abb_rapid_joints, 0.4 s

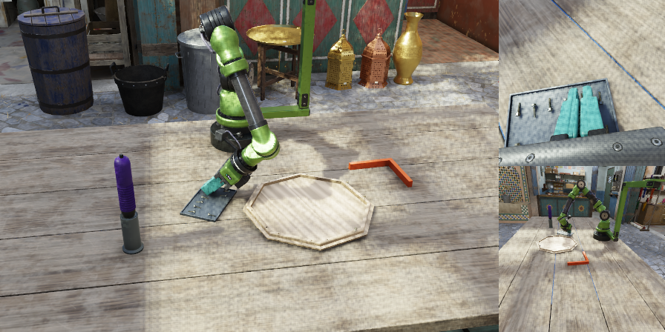R joints 23 43 31 116 -85 89 -40, 301 -118 783, -34 -62 -71, -88 48 0, 6. Camera 1481 -205 1527, -86 14 -50, 16 99 1
MoveAbsJ [22.9,42.6,30.7,115.7,-85.0,89.1,-40.3], vmax, fine, tool0;
g_MoveTo 6.1;

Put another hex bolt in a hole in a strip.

MoveAbsJ [23.2,39.7,31.4,115.4,-83.2,90.3,-43.0], vmax, fine, tool0;
g_MoveTo 0.3;
